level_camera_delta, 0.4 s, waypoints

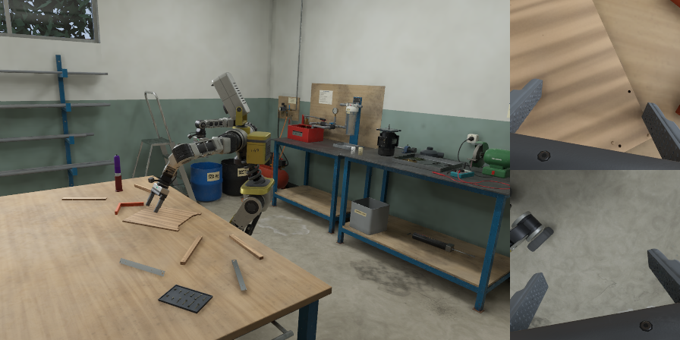R -357 527 2438, 0 100 0, -75 0 67, 110. L -530 685 1814, -40 87 -30, -59 0 81, 110. Base. Camera 708, 1 25 97, 100 -3 0

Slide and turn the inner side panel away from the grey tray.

R500500500500500500500 L495475490500499500500 B500500501
